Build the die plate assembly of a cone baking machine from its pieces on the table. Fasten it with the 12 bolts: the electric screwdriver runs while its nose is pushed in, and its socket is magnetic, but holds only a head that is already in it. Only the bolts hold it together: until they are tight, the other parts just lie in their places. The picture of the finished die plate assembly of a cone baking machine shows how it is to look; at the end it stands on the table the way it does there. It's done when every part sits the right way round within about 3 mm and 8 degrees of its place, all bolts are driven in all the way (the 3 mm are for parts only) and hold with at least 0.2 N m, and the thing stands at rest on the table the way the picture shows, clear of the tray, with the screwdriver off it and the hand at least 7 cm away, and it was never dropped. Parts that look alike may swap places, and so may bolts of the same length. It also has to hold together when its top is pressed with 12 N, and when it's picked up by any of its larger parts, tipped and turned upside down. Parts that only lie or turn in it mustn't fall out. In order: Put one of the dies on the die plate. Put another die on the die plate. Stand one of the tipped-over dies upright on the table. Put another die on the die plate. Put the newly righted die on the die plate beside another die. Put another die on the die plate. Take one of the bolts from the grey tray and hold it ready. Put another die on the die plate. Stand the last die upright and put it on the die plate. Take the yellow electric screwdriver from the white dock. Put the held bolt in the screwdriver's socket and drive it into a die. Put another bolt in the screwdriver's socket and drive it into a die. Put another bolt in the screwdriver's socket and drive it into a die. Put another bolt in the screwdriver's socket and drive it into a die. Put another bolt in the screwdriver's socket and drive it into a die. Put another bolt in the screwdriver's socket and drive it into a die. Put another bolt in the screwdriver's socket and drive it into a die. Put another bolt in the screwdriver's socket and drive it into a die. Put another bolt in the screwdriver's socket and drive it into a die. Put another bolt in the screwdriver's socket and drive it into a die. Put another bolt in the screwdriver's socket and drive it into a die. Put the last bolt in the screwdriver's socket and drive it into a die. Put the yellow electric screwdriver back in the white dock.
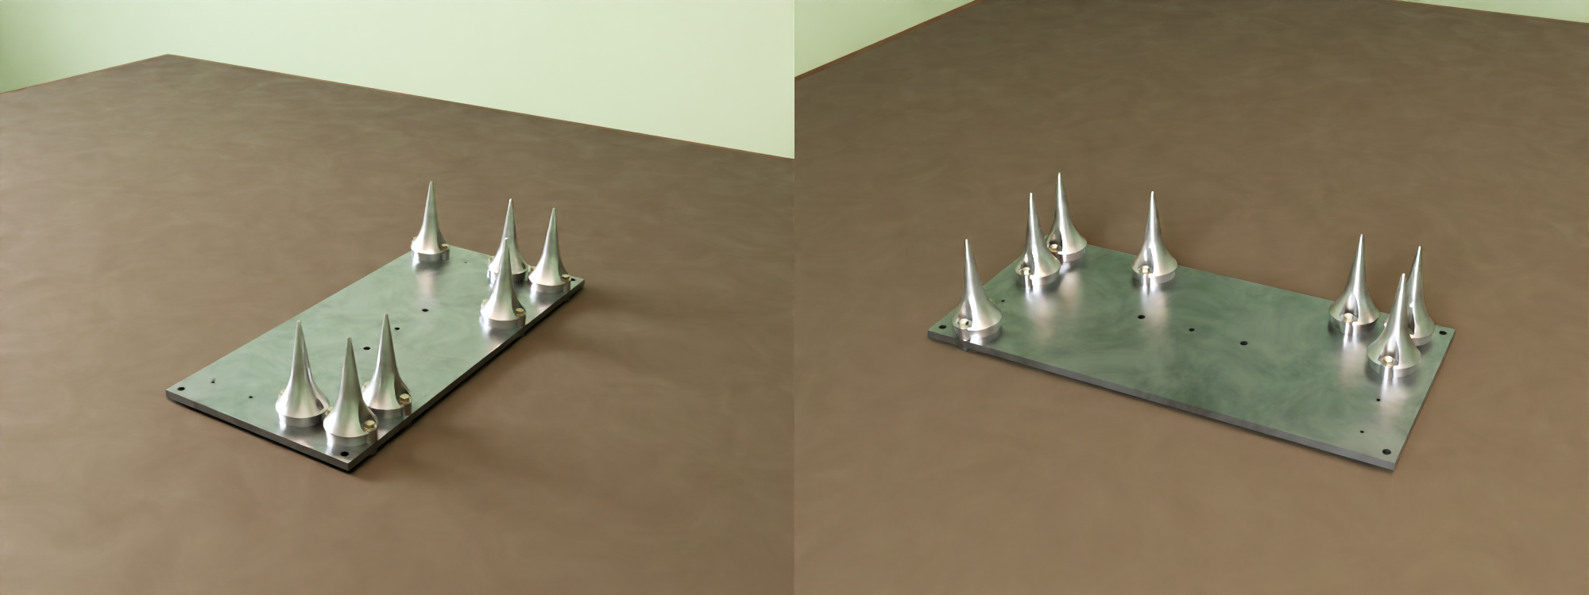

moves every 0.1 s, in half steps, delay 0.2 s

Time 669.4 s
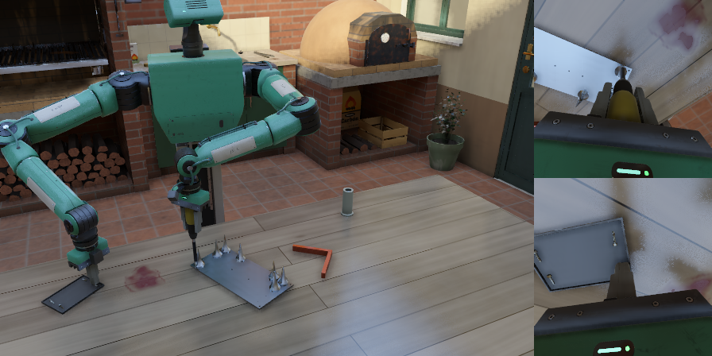C524 R366714539500600501552499585000e302615591 L441679557498600497414500550034e526602592

R496496493
R496496496
R496498496
R497496497
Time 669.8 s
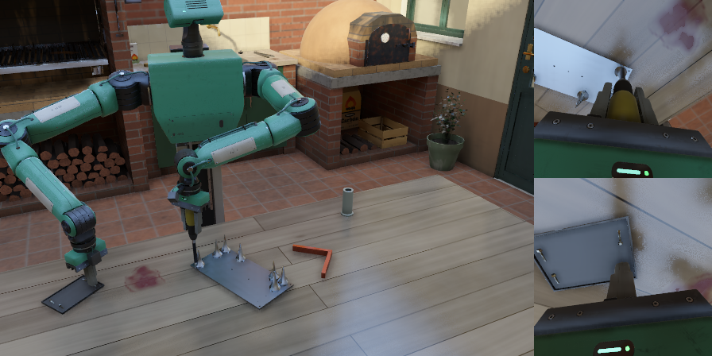C524 R365713537500600501552499585000e302615590 L440680557498600497414500550034e526602592

R500494497
R503492500499500501514
R507492502499500501512
R510492505500500500525
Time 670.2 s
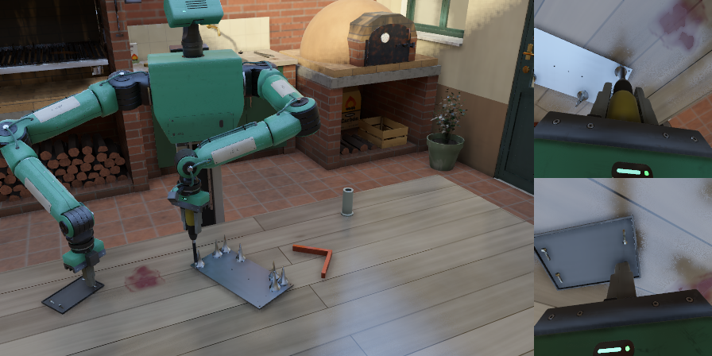C524 R365713536500600501552499585000e302615590 L440680557498600497414500550034e526602592

R511496503
R511498500
R507500502
hold
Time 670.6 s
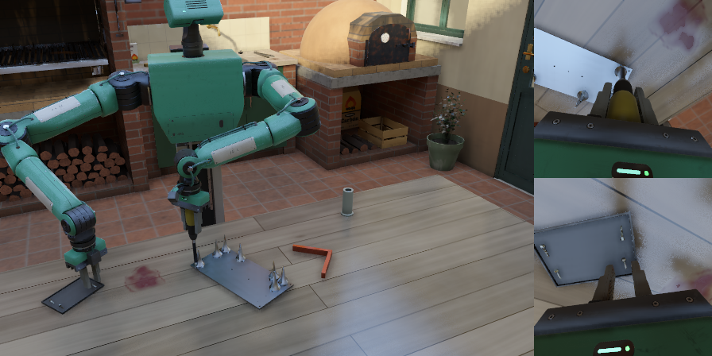C524 R366712536500600501552499585026e302615590 L440680557498600497414500550034e526602592

hold
hold
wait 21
R501496501500500500484
R503500503500494500500 L501500501
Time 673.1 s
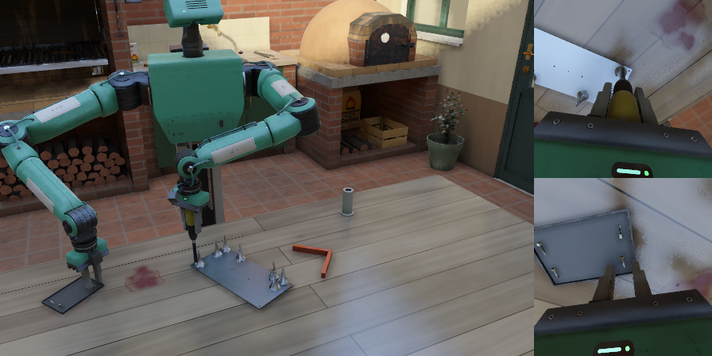C524 R367713536500600501552499585026e303615589 L440680557498600497414500550034e526602592

R504502504500488500500 L500504503
R504502504499490501500 L501506504
R503500503 L501506504
R503502503 L503508503
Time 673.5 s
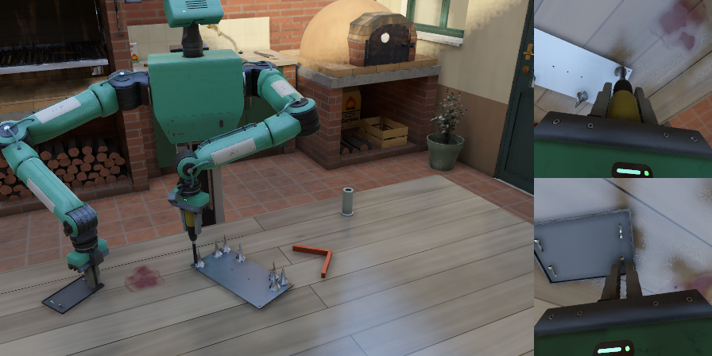C524 R367713536500600501548499588009e303616589 L440681557498600497414500550034e525603592

R501504501 L503512503
R501504501 L503512503
R501504501 L501512501
R501504501
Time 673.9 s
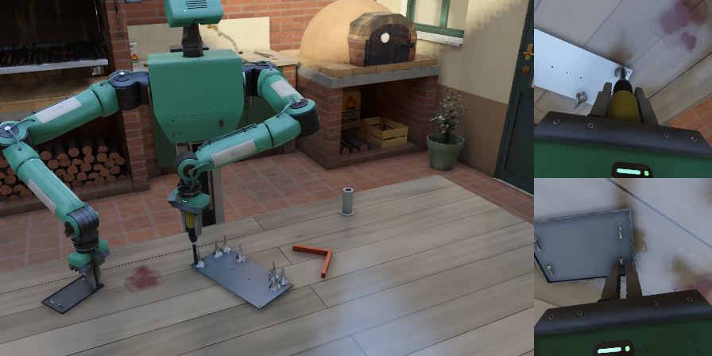C524 R368714536500600500547500588009e304616589 L440682557498600497414500550034e525604592

R499504501
hold
R501500501
hold
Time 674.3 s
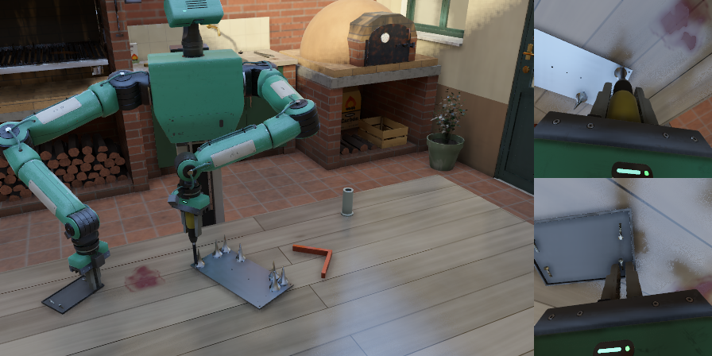C524 R367715536500600500547500588009e304617589 L440683557498600497413500550034e525604592

hold
hold
hold
R501500501500500500491
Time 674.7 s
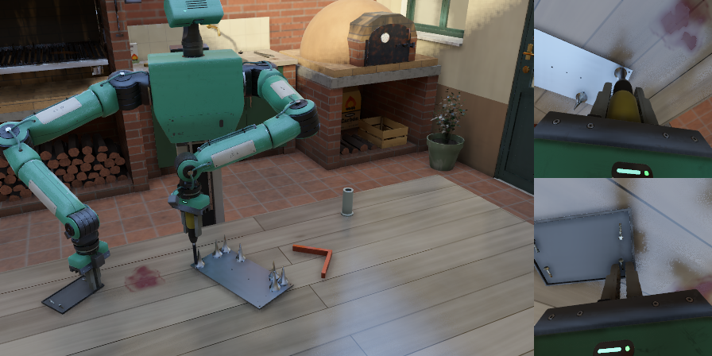C524 R367715536500600500547500588009e304617589 L440683557498600498413500550034e525604592

hold
hold
hold
hold
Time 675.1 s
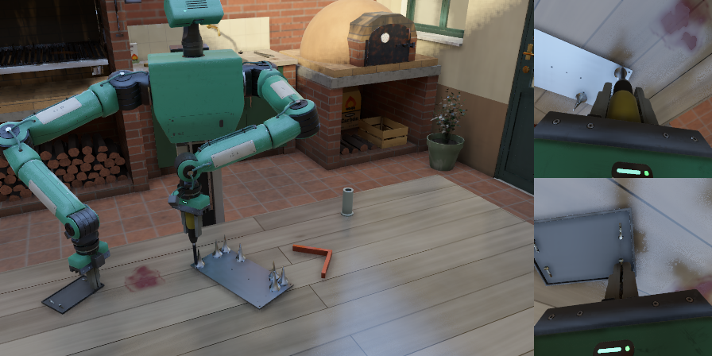C524 R368715536500600500547500588002e304617589 L440683557498600497413500550034e525604592

hold
hold
hold
hold
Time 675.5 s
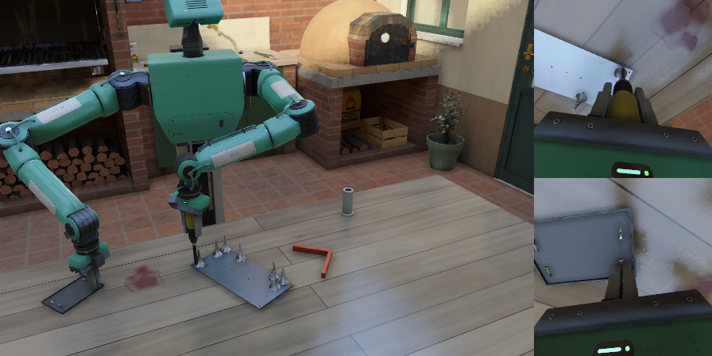C524 R368715536500600500547500588002e304617589 L440683557498600498413500550034e525604592

L503508503
hold
hold
hold
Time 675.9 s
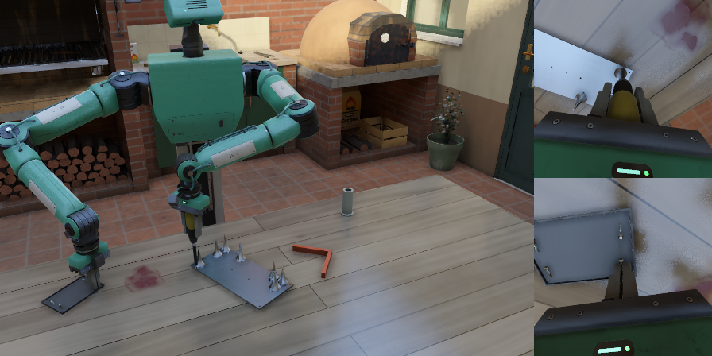C524 R368715536500600500547500588002e304617589 L440683557498600497413500550034e525604592

hold
hold
hold
hold
